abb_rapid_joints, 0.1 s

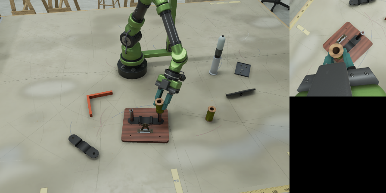R joints -51 19 -27 118 -52 47 88, 405 76 888, 41 -41 -82, -71 -71 0, 32. Camera 1078 -95 1652, -69 11 -72, 15 99 0
MoveAbsJ [-50.7,18.7,-26.6,117.6,-52.3,47.5,88.4], vmax, fine, tool0;
g_MoveTo 32.5;

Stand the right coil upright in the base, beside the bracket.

MoveAbsJ [-51.1,18.6,-26.6,117.8,-52.5,47.7,88.7], vmax, fine, tool0;
g_MoveTo 0.0;
